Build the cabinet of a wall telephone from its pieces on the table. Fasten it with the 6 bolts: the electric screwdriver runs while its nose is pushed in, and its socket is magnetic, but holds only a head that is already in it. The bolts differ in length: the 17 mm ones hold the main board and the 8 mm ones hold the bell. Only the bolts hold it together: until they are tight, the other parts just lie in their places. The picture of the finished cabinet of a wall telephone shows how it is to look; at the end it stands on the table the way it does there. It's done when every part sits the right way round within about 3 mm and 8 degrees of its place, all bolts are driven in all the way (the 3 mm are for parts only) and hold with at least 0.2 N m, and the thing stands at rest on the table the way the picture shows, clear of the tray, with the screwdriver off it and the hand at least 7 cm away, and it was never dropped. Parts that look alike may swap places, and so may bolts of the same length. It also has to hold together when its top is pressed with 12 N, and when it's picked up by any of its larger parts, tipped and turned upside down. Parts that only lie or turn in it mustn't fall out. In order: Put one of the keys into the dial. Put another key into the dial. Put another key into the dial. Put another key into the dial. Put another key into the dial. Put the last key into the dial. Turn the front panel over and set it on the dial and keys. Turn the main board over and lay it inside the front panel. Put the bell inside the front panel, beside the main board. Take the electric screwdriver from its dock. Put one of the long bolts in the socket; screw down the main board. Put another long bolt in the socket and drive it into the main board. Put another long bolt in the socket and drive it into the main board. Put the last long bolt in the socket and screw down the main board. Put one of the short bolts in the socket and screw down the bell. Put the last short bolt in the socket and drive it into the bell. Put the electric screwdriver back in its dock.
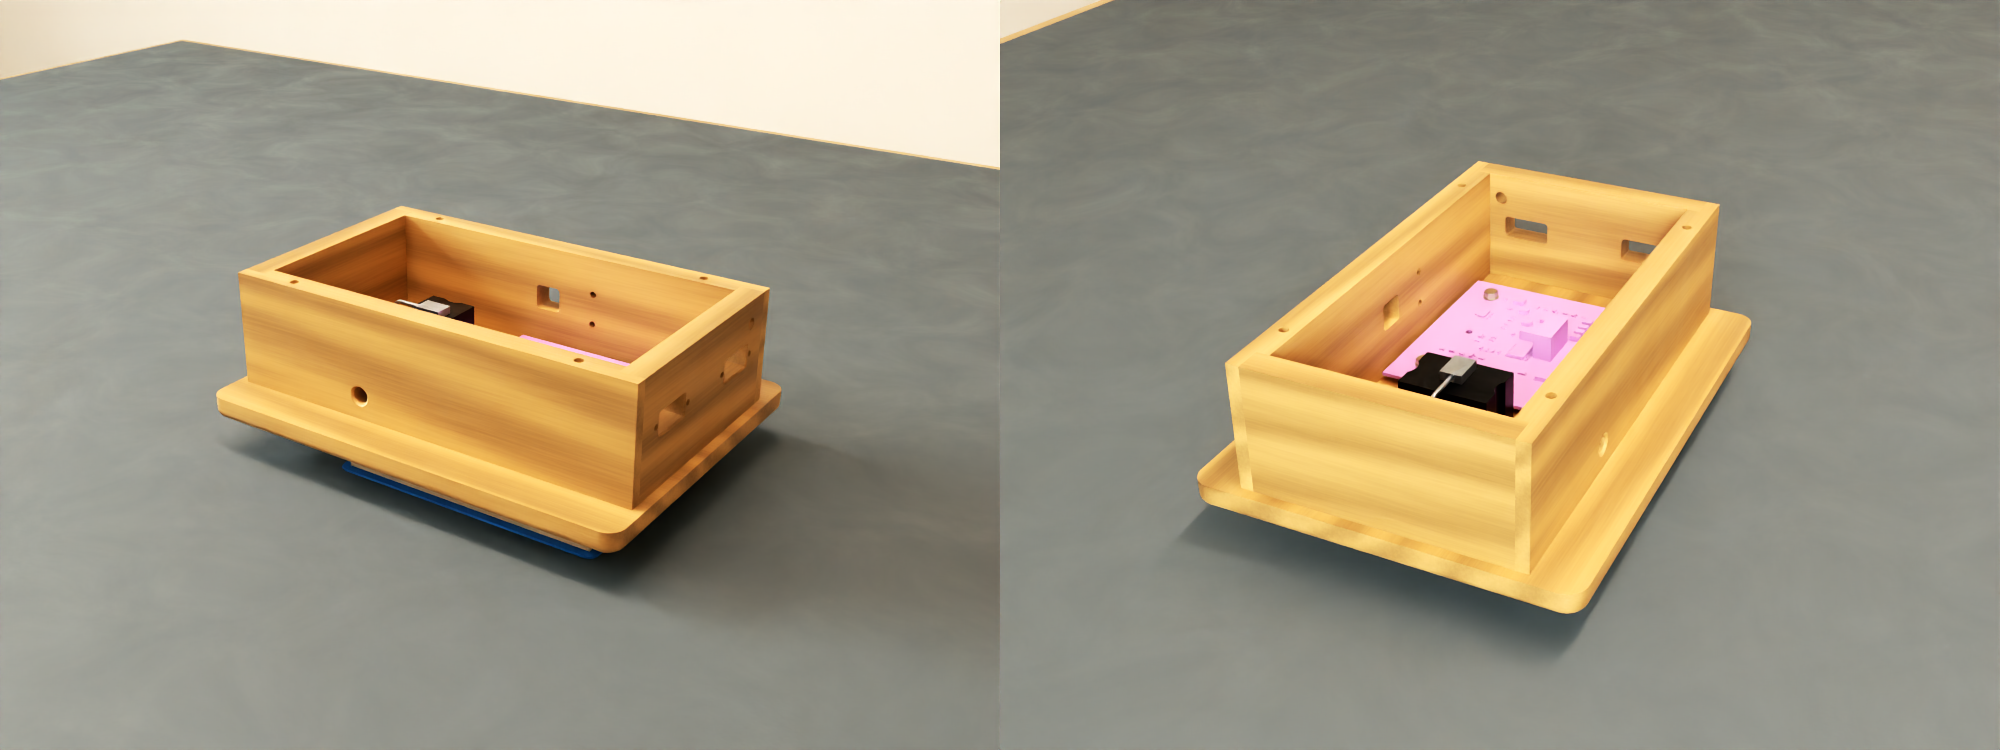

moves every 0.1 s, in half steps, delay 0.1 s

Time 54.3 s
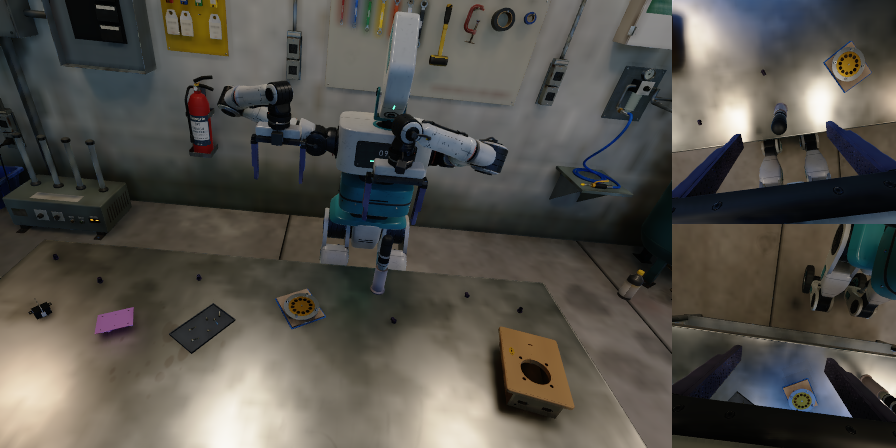C534 R466643515500600501600500497128e421601570 L550645472501600501400501502128e617602496

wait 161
R500494500 L500494500
R500482500 L500482500e500482500
R500466500e500464500 L500466500e500464500
R500454500e497452499 L500454500e502452499
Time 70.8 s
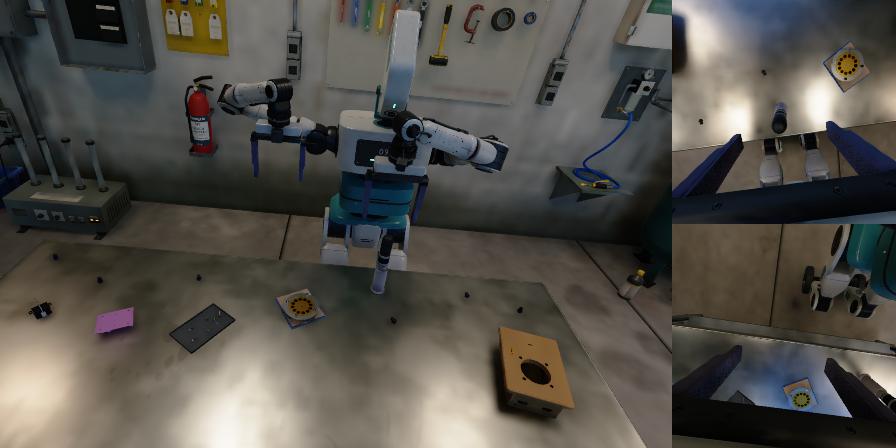C534 R466640515500600501600500497128e421599570 L550642472501600501400501502128e617600496

R500448500e499446498 L500448500e502446499
R500444500e497444499 L500444500e502444499
R500448500e497448499 L500448500e501448497
R500460500e494456499 L500460500e501456494
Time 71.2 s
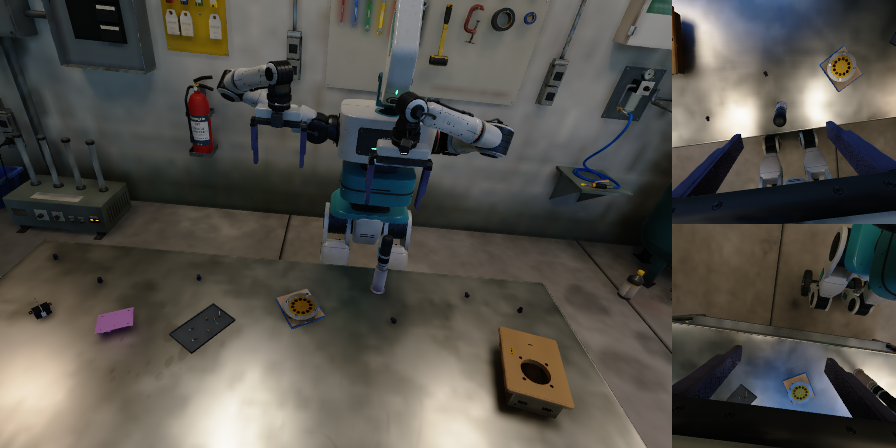C534 R466628515501600501600500497128e422588570 L550631472500600500400500502128e617589497

R500476500 L500476500
hold
L500498500
hold
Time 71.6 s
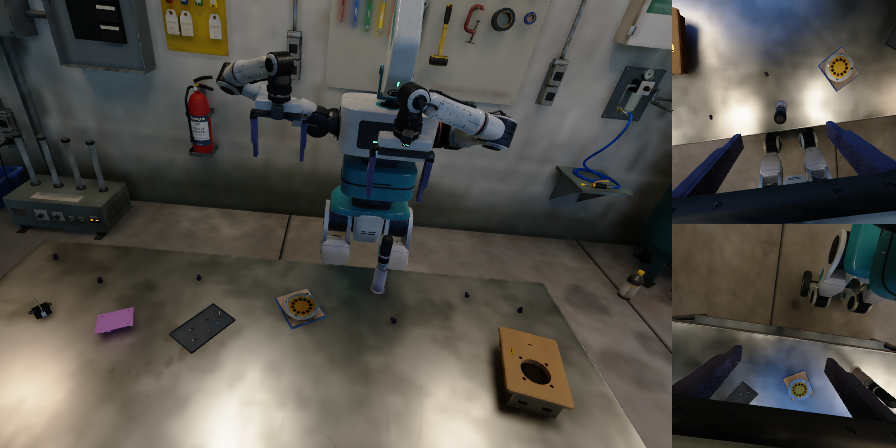C534 R466624515501600501600500497128e422583570 L550626472501600501400501502128e617583496

R500498500
hold
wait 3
R504502500501502497500
R513506499500504493500
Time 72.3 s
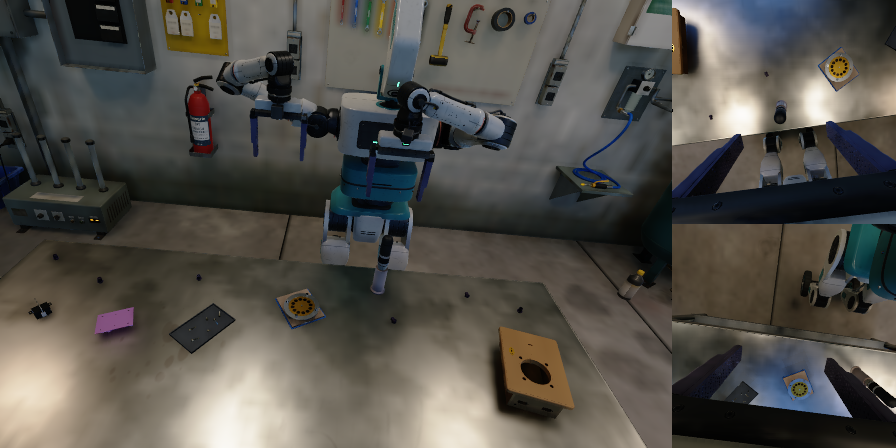C534 R467624515501600501600499497128e422583570 L550626472501600500400501502128e617583497

R525508498500508486500
R537510498500512478500e494512506
R546512497502516473500
R556510495505520466500e493520504
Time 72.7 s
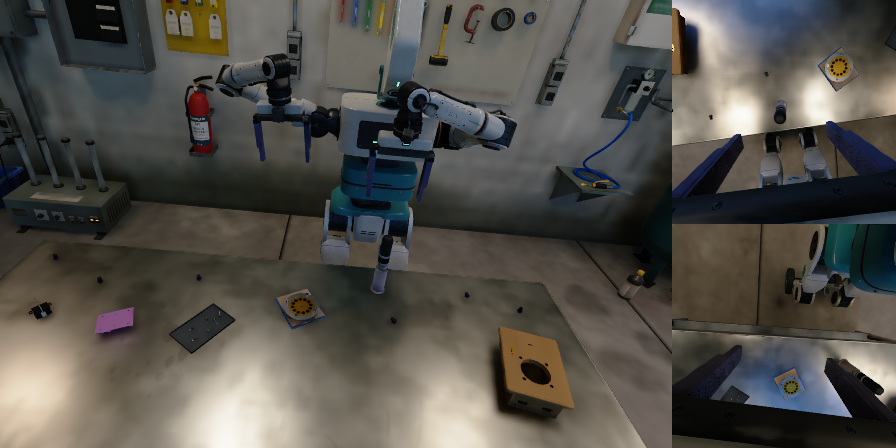C534 R474626515516599500598484488128e420586571 L550626472500600500400500502128e617583496

R565506494506522461500
R576498492510526456500e492528505
R585490491514532451500e492528505
R588478486519536445500e489534505
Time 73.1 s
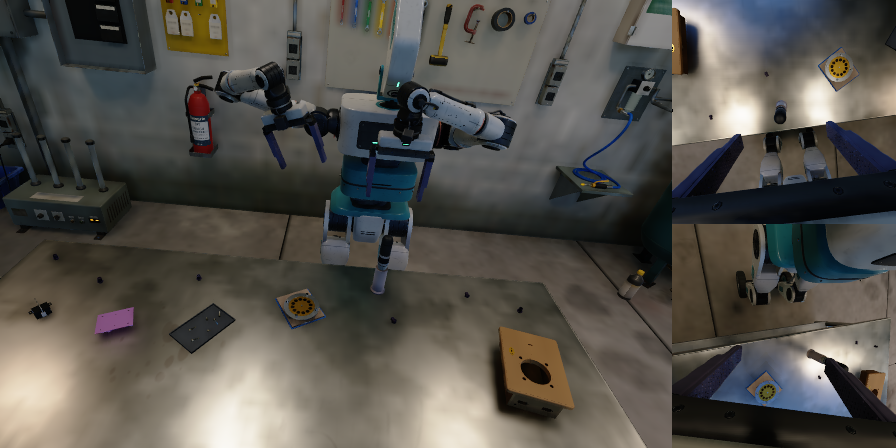C534 R488627513543590501586459470128e419590571 L550626472501600501400501502128e617583497

R591466482523538440500e489542502
R590452478530540436500e490546499
R586436471539544430500e489550498
R577422460548544427500e491554494
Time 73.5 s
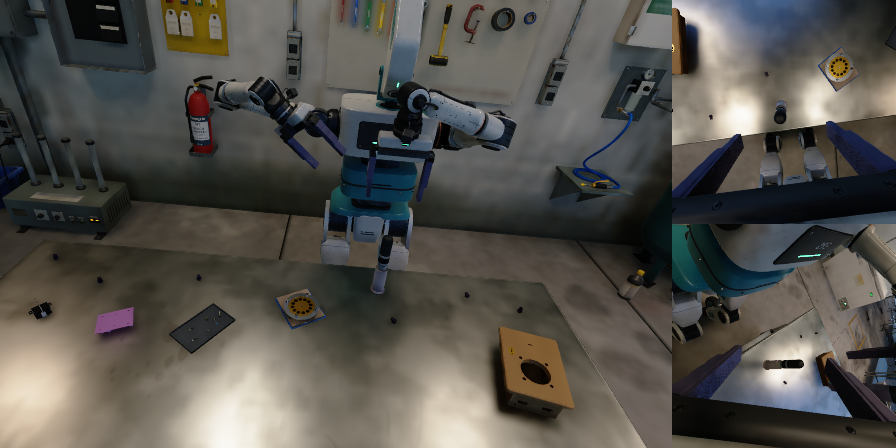C534 R508618509578562498548437438128e417597572 L550626472501600501400501502128e617583497

R564414452556542424500e492558488
R546412438566542422500
R529410427575540421500
R511424413584536420500e500558478
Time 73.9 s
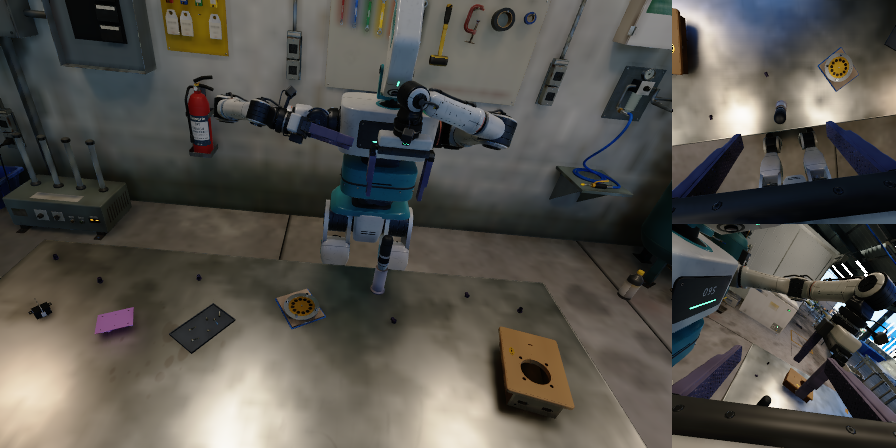C534 R520600498598513485491463407128e416608570 L550626472501600500400500502128e617583497

R495438399590532421500e503556475
R487462390597528421500e505552471
R481492384602524423500
R478522384605520426500
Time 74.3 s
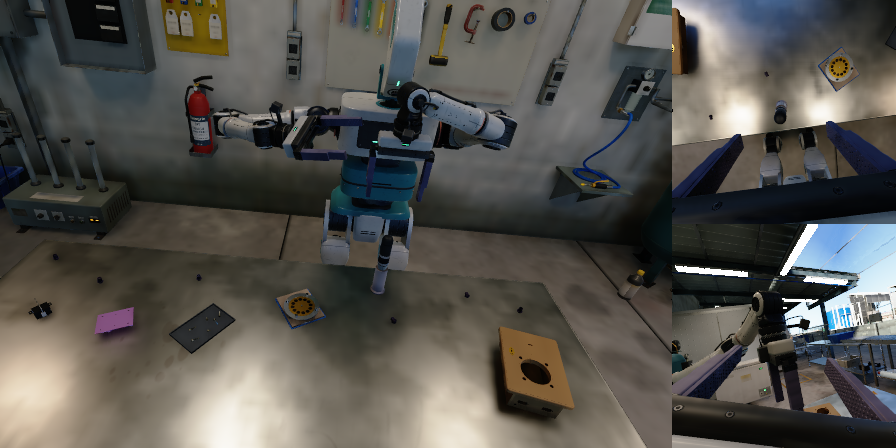C534 R518589473585475454473554420128e417622563 L550626472501600500400501502128e617583496

R483554388608518431500
R495586399610516434500
R509614418612514441500
R517630437610514446500
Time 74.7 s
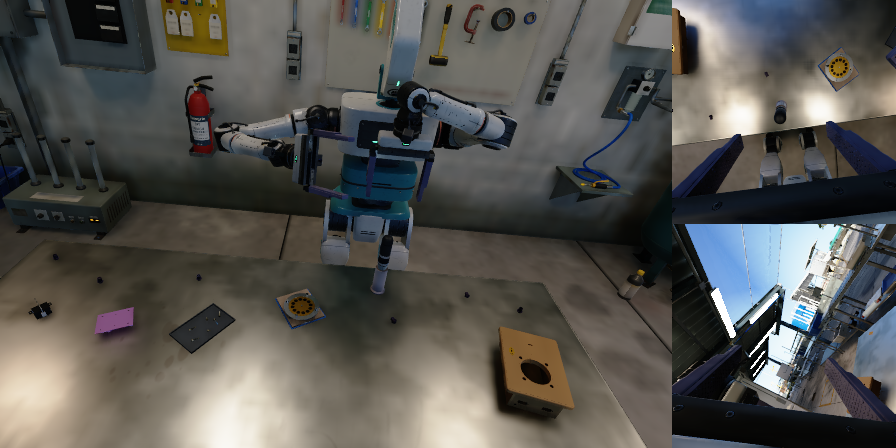C534 R516603453569483429504598479128e419628556 L550626472501600500400501502128e617583496

R506612446601520454500
R494590454593524460500
R491578468586526467500e515492450
R494578487582528472500e514480451
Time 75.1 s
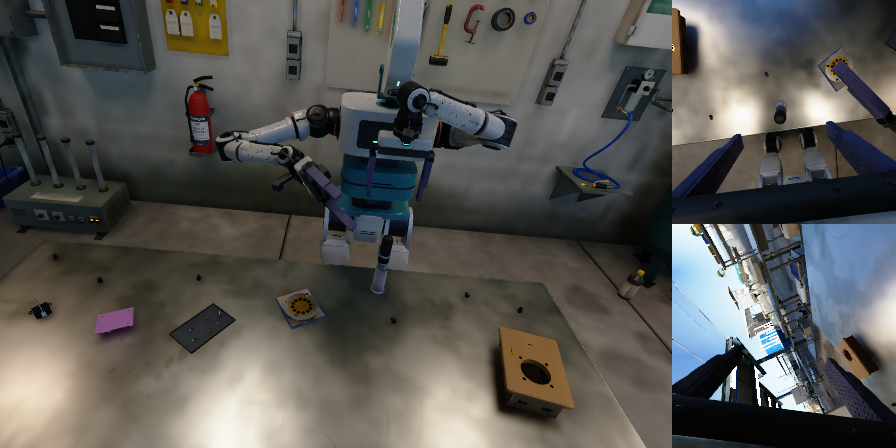C534 R517628441555523420543574551128e424631543 L550626472501600500400501502128e617583497

R496574505578528477500e516478454
R499570520575528483500e519476455
R497566533569528489500e518472458
R493558545565528494500e517470460
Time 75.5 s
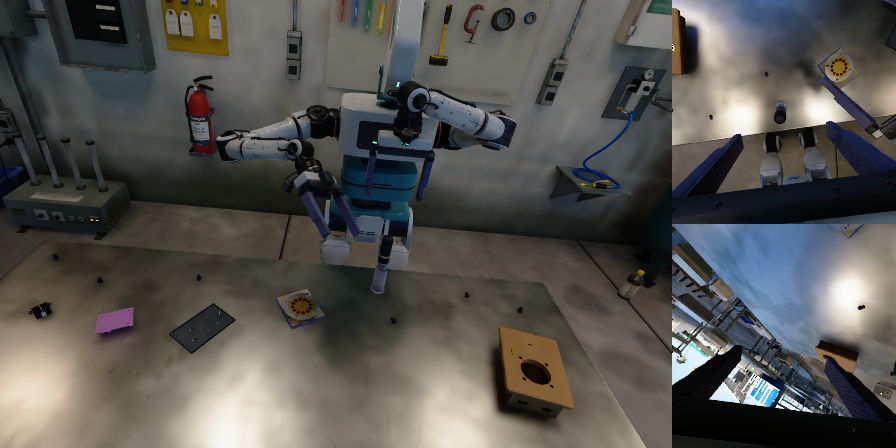C534 R516641444547554430563536569128e426627535 L550626472501600500400501502128e617583497

R488548552559528500500e518470465
R486538556555526505500e519468467
R483532558550526508500
R480524558543524511500e516470473
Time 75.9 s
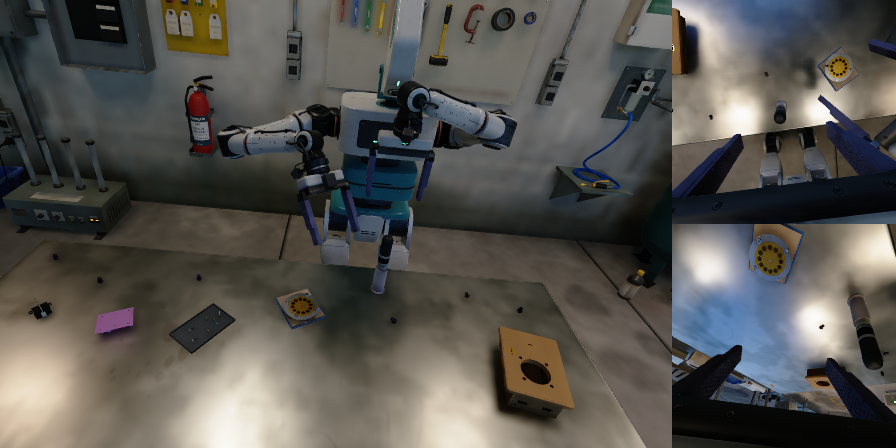C534 R513652457532583454579504561128e431619526 L550626472501600500400501502128e617583496

R478514555536522512500
R475506549532520513500e514470481
R477504546527518513500 Le500498500
R480502539522516512500e510476486
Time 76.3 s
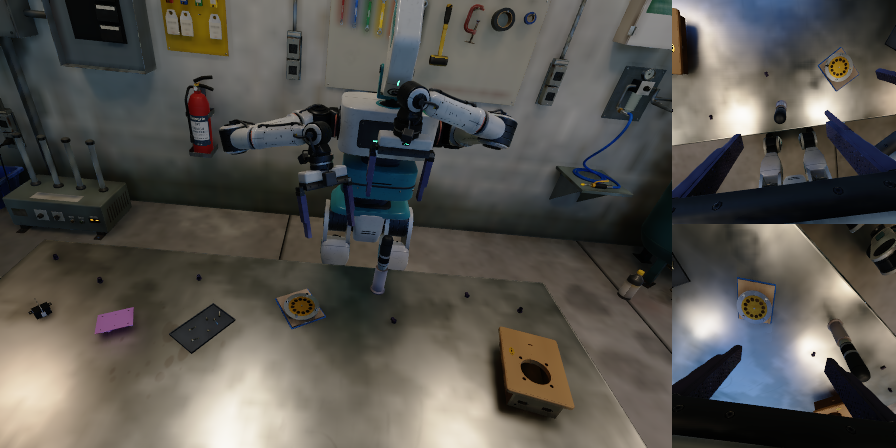C534 R508654468518594471588498548128e433614522 L550626472500600500400500502128e617582496

R480500532519512511500
R485494524513510509500
R490500521509506506500
R492498510506504506500
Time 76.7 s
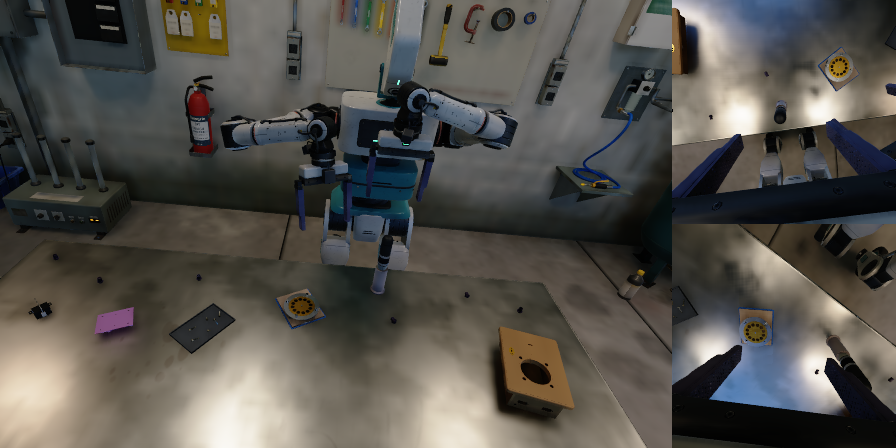C534 R505654474510597480591499541128e434611521 L550626472501600501400501502128e617582496

hold
R500500500
hold
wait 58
R493496500500500500460
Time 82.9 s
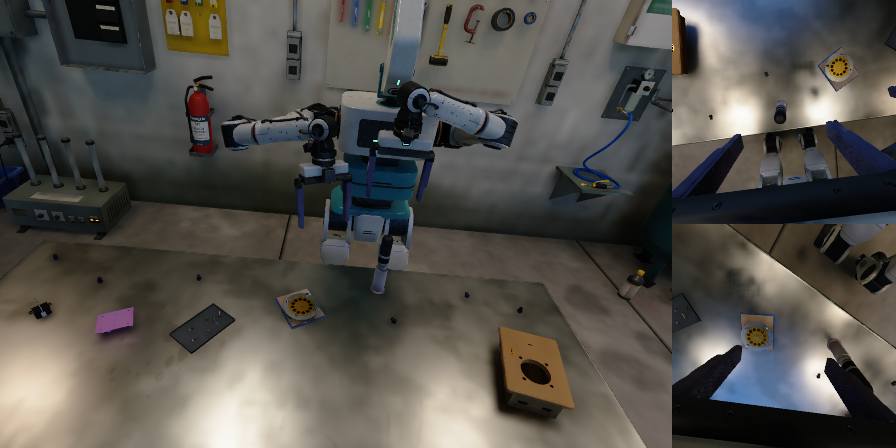C534 R504654474508598482592500540128e435610520 L550626472501600501400501502128e617582496

R478490500502500499460
R459498495503502501460
R438524488504502502500
R423546483507502503460
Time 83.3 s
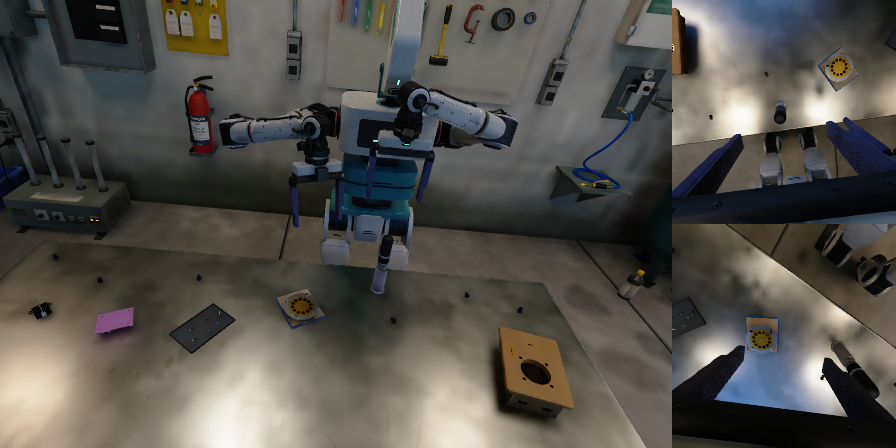C534 R496655473508598483592499539098e431611525 L550626472500600500400500502128e617582496

R415552483507502503460
R413550482504504502460
R410550482504504502475
R411550479504502502500
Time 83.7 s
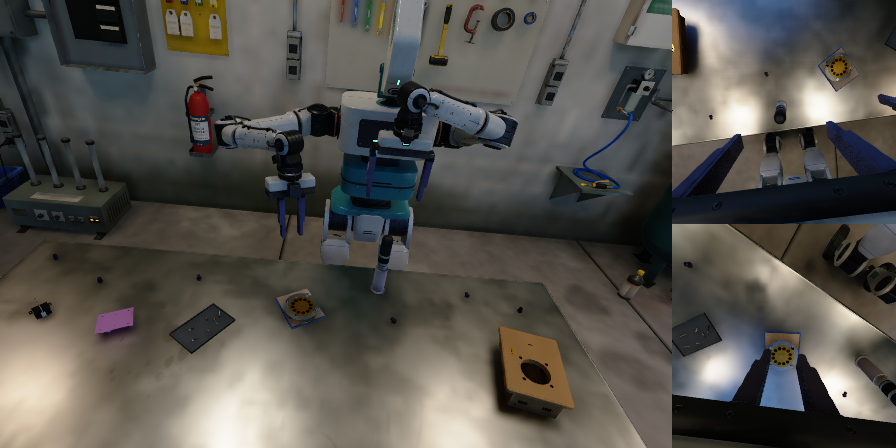C534 R479665470506599487593499537034e426614532 L550626472500600500400500502128e617582496

R414550477505502504500
R417550477505504504500
R415548478505504504500e494502513
R413548479505502504500
